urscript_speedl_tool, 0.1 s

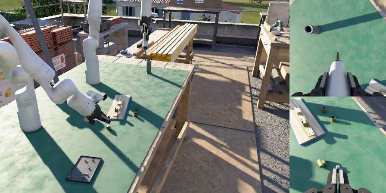R -175 609 1044, 42 72 55, 80 -1 -60, 2. L 12 376 1817, 0 100 0, 44 0 -90, 32. Camera 702, 0 42 91, 100 -1 0

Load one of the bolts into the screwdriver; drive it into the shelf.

speedl(in_tool([0.158, -0.047, 0.143, 0.51, 0.83, -0.36]), a=5) # right
rq_move(255) # right
speedl(in_tool([-0.128, 0.196, -0.008, 0.01, 0.00, 0.45]), a=5) # left
rq_move(255) # left
